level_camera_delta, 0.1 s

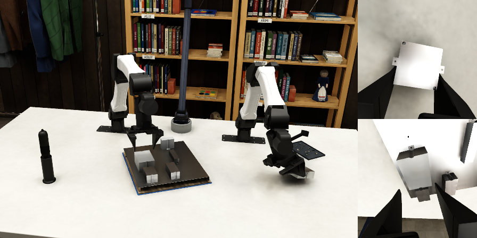R -122 679 1294, 7 97 -23, 96 -1 28, 69. L 458 745 1250, 37 93 -3, 34 -17 -93, 74. Camera 791, 1 40 92, 100 -2 0

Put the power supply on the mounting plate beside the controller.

R473481508502509493500 L473496488487500509494
